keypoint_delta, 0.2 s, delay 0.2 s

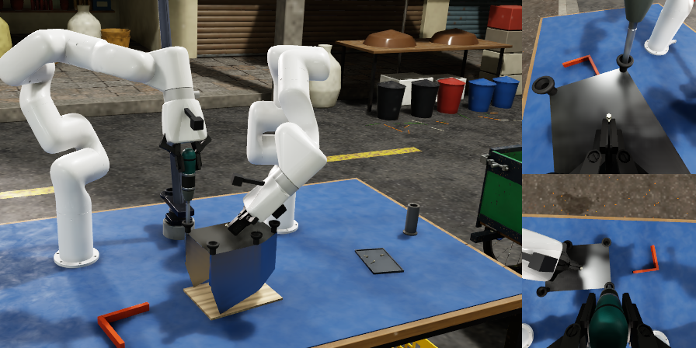R -155 513 1493, 19 92 -34, -88 1 -47, 34. L -26 676 1487, -70 70 -14, -19 0 98, 2. Camera 882, 2 34 94, 100 -5 0

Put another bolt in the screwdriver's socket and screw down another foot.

R500492500469501485529501517 L499504500502500497500500506
